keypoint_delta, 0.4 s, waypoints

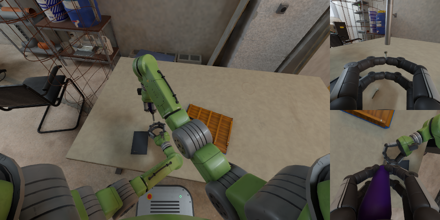R -68 589 407, 2 100 -6, -6 -6 -100, 9, tips 19 -19 145, 18 6 145, -18 7 145, -18 -20 145. L -68 761 400, -46 11 88, 88 1 47, 0, tips 19 7 130, 18 -5 130, -18 -6 130, -18 6 130. Base. Head 0 56. Camera 1587, 0 83 56, 100 0 0

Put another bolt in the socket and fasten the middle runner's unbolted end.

R500499500499499491500500509t499517492i508474483m508478488r510526488 L501495501503499502495499498t500498500i500504497m500504498r500496497 B500500500
